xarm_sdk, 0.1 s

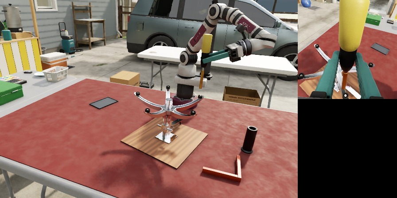R 339 127 365, 32 -89 -33, -94 -34 1, 29. Camera 1217 218 557, -86 -32 -40, -36 93 3
arm.set_servo_cartesian([338.8, 127.0, 365.2, 179.0, -70.5, -69.2])
arm.set_gripper_position(313)

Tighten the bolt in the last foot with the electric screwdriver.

arm.set_servo_cartesian([343.9, 136.8, 354.2, 179.0, -70.5, -68.2])
arm.set_gripper_position(0)
